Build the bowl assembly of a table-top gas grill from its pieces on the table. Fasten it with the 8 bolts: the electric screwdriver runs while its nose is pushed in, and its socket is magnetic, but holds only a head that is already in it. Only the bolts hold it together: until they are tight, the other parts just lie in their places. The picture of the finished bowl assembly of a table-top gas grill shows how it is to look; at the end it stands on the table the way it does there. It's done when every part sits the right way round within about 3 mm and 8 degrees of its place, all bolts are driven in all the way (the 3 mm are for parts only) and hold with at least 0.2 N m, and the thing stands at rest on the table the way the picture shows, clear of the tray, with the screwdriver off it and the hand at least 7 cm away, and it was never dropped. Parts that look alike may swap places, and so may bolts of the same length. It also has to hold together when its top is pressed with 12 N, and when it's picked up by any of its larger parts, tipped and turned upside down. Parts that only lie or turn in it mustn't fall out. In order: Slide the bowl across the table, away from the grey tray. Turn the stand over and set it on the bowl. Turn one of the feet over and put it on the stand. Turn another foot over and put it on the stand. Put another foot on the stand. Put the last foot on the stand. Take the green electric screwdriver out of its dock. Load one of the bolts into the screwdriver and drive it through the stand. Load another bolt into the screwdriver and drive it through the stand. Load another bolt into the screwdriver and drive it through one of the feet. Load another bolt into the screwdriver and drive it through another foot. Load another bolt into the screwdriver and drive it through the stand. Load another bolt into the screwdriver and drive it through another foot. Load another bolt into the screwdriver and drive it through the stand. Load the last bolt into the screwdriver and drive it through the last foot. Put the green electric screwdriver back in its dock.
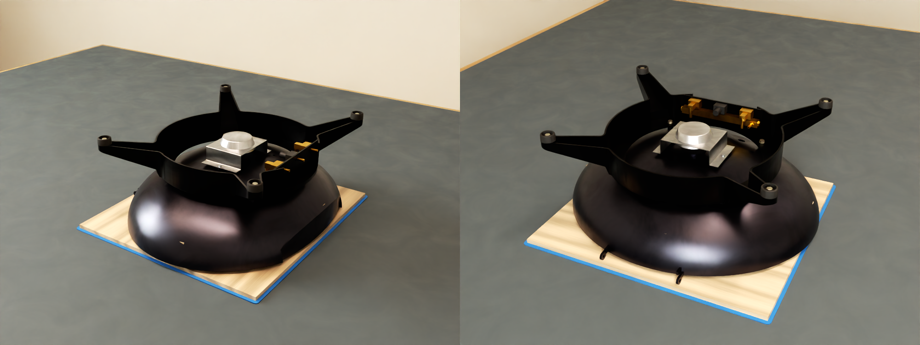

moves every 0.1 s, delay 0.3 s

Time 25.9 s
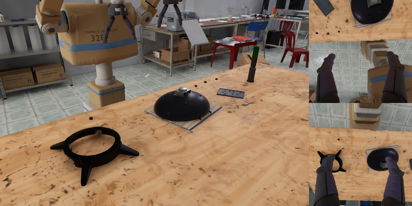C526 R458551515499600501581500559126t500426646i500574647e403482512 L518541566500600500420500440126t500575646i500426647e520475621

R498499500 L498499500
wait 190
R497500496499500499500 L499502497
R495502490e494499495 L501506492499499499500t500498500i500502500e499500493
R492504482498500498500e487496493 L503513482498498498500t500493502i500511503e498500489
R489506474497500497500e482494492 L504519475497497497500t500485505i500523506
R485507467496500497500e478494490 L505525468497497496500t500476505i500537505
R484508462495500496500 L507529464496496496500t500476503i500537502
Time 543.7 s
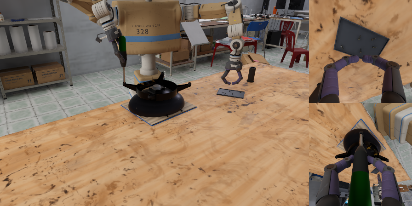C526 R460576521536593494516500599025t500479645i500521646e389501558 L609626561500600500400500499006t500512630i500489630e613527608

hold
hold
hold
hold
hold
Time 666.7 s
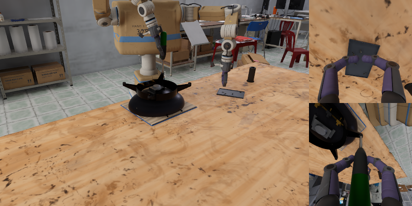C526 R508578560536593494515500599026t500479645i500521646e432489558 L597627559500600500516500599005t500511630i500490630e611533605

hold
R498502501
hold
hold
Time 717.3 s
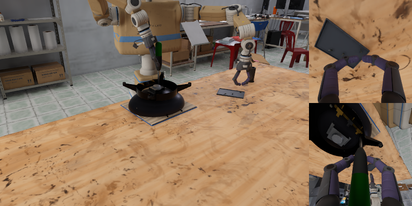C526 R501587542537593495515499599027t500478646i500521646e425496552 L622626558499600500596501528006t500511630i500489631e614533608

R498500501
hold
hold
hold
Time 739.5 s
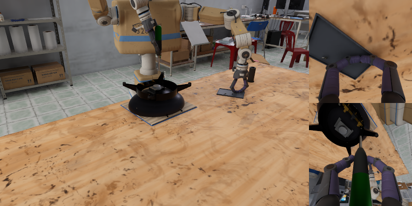C526 R501567542537593495515499599027t500478646i500522646e421487558 L619638557499600500596501528000t500507629i500493630e611540605

Li500509495
Lt500494497
Li500510494
Li500511494
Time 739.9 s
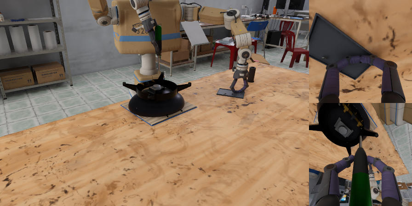C526 R501567542537593495515499599027t500478646i500522646e421487558 L619638557499600500596501528000t500507629i500494630e611540605

Lt500494496
hold
hold
hold
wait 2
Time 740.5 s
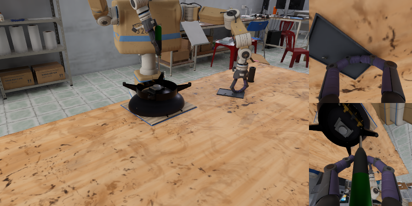C526 R501567542537593495515499599027t500478646i500522646e421487558 L619638557499600500596501528000t500507629i500494630e611540605

hold
hold
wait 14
R501498501500501499500 L499499502
R505499501501503499500 L499498502
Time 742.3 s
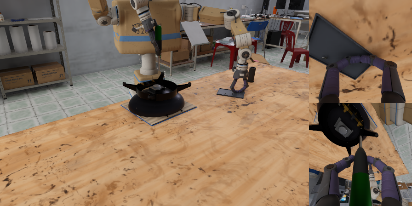C526 R501567542537593495515499599027t500478646i500522646e421487558 L619638558500600500596501528000t500507629i500494630e611540605

R511499502502506499500 L499494503
R516499503502508499500e518503502 L498489502i500510494
R522499504502510498500 L493484501498502502500t500493496
R526499504503511498500 L485482501495505505500
R528498504504512498500 L475481499491510508500
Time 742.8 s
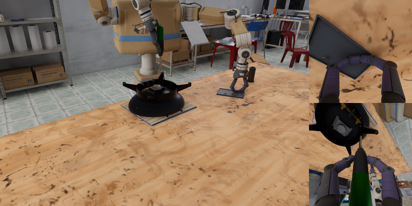C526 R505567542538592494521497598027t500478646i500522646e423487558 L619637558499600500596501528000t500507630i500494630e611539605

R528499505504513498500 L465484497487514511500
R528499505503513497500 L458485496484516513500e516497527
R527498504503512497500 L455487496482517514500
R523498504503511498500 L452488495480518514500
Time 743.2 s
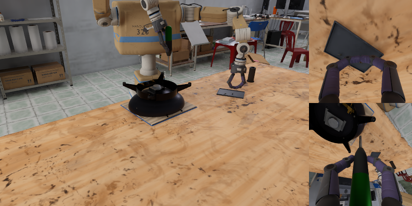C526 R516568543539592493536492593027t500478646i500522646e432489558 L612631557491599491598510518000t500507630i500494630e616536611

R518499503503509498500 L452490495478518513500
R513498502502507498500 L451490495477517512500
R508498501 L452490495476516511500t500495496i500509495
R503498501500502499500 L452491495475515510500t500495497i500509495
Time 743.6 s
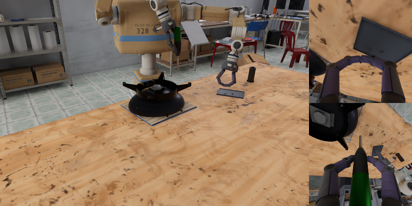C526 R526568544540591490549488586027t500478646i500522646e443490559 L596626555472593474596527494000t500507630i500494630e623536622

L451491496474515510500
L452492498473513509500t500494496i500510494e500521507
L451492498472511508500
L451492497471510508500
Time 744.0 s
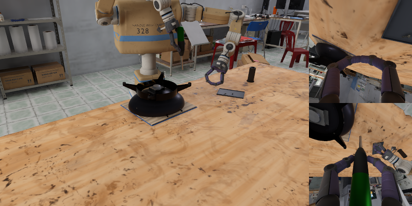C526 R531568544540591489555485582027t500478646i500522646e447492560 L574622552449573454585533459000t500505629i500496629e626542631

L451491495471509507500
L455490496472507506500
L457488497474506505500
L467487498479504504500
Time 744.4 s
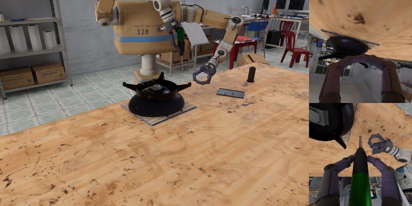C526 R530568544541591489555485582027t500478646i500522646e447492560 L554618550434546441573521435000t500505629i500496629e625552632

L476486497486502503500
Rt500527488 L487487498492501502500
L494489499e498499495
L497494500
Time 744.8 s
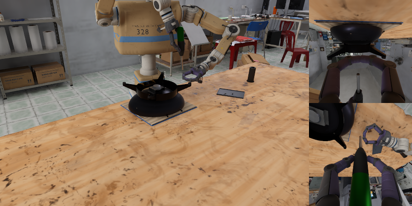C526 R530568544541591489555485582027t500478646i500522646e447492560 L540614549427524436567505426000t500505629i500496629e620563629

L498497500
hold
hold
hold
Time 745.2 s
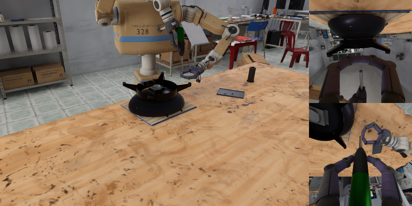C526 R531568544541591489555485582027t500478646i500521646e447492560 L536609548426518435566501425000t500505629i500496629e619564627

hold
hold
hold
hold
hold
hold
hold
hold
hold
hold
hold
hold
hold
hold
hold
hold
hold
hold
Ri500461478
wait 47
L499498501t500492495i500513492
L499494501t500487491i500520485
L499490500t500486489i500521483
L499485500t500485489i500522482
L499483500
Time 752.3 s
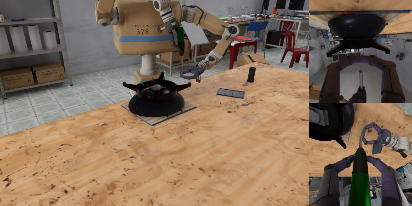C526 R530568544541591489555485582027t500478646i500521646e447492560 L536609548426518435566501425000t500505629i500496630e619564627

L498485501i500522483
L498488501t500487491i500520485
L499493500t500488491i500519486
L499496500t500489492i500517488
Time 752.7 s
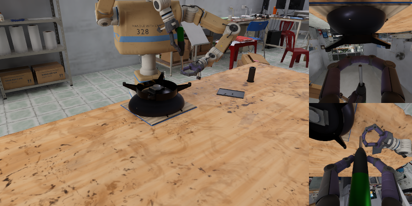C526 R530568544541591489555485582027t500478646i500521646e447492560 L536604548426518435566501425000t500504629i500496630e620561628

hold
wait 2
B501498500
B503490500
B508476499
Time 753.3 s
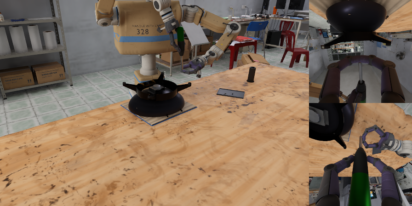C526 R530568544541591489555485582027t500478646i500521646e447492560 L536602548426518435566501425000t500504630i500496630e621560628

R496498499500500500500 B513462499
B517452499
B518449499
B517453499
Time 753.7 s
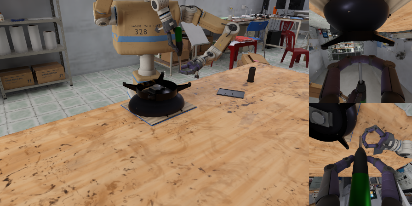C526 R526568541540591489555485582027t500478646i500521646e443492557 L531602544426517435566501425000t500504630i500496630e617560625

B514461499
B508478499
hold
hold
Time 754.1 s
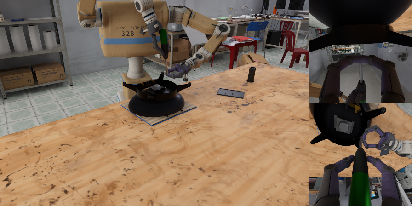C526 R507569527540591489555485582027t500478646i500521646e426492545 L513602531426518435566501425000t500504630i500496630e600560613

hold
hold
R496498499
hold
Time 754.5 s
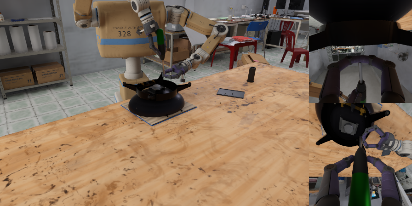C526 R505568526540591489555485582027t500478646i500521646e422492542 L511602530426517435566501425000t500504630i500496630e596560610

hold
hold
hold
hold
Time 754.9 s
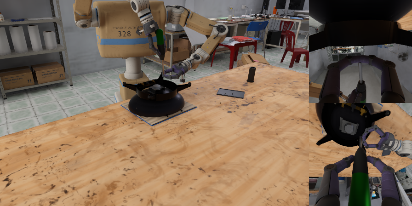C526 R504568526540591489556485582027t500478646i500521646e421492542 L510602529426518435566501425000t500504630i500496630e595560609

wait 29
R499496503 L502497501499501497500
R501494506499499500500 L506496500498501493500
R503492511499498499500 L513493499496503487500
R504490515499498499500 L520492499495505480500t500490493i500516489
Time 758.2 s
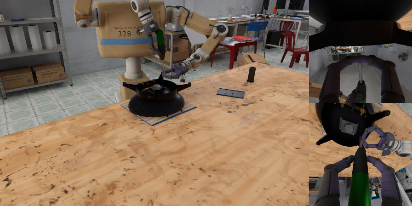C526 R505568526540591489556485582027t500478646i500521646e421492542 L510602529426518435566501425000t500504630i500496630e595560609

R505488519498497498500 L526491498494507475500t500491494i500515490
R507487521498496498500 L529492497494509472500t500490493i500516489
R507486520498496498500 L532494496493511470500t500493495i500512492
R506488517498497499500 L532496496493512470500t500499498i500503497
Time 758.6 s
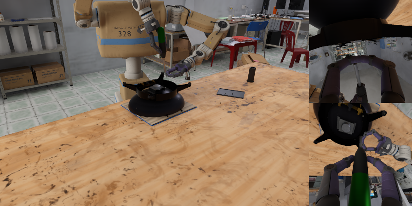C526 R506566529541591489554486583027t500478646i500521646e422491543 L516600529427527437562486423000t500504630i500496630e598553611

R504491513 L531499497494514471500t500506500i500494500
R502493510499499499500 L530500497495515471500t500507500i500493500
R500495505 L529502497496516472500i500494501e495474486
Re502500501 L529503496497518473500
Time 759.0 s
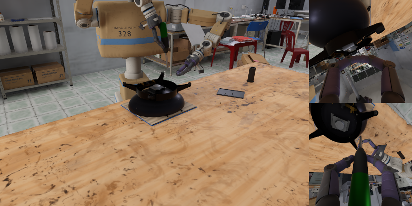C526 R509562536543589488550487586027t500478646i500521646e423488546 L527599528433546442543460419000t500504630i500496630e601542613

L529504496498519474500e491477480
L530507498499519474500
L530503496499521475500
L529507497500522476500
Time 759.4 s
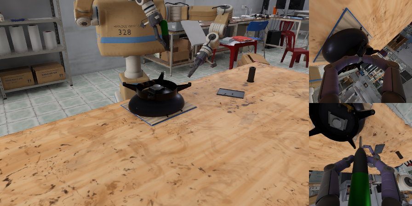C526 R511560539544589488549488587027t500478646i500521646e424486547 L542601526445568452500443418005t500511630i500490630e600532609

L529509498501523477500
L529511499502524478500e482491472
L530513498503525479500
L530514497504525480500e478503468
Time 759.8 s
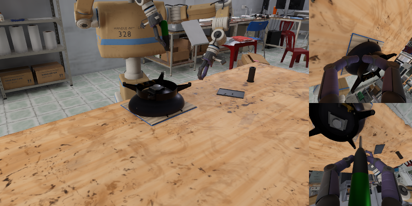C526 R511561539544589488549488587027t500478646i500521646e424487548 L555605525459584465458449425006t500512630i500489631e595524601

L529516497506525481500e475509467
L530518498507526481500
L528521497507525483500e467515464
L525521496507523486500
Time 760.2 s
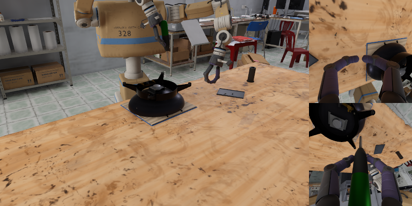C526 R511561539544589488549488587027t500478646i500521646e424487548 L568611524475595480423468445006t500512630i500489631e588522590

L519524498506519489500
L513524499505514492500
L506516500502507495500
L501510501
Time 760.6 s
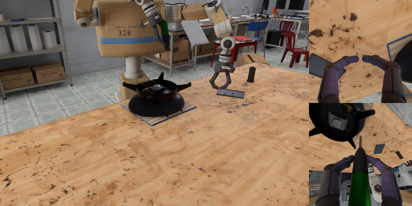C526 R511560539544589488549488587027t500478646i500521646e424486547 L581619523493600495404492473006t500512630i500489631e576527577

L499505502
hold
hold
hold
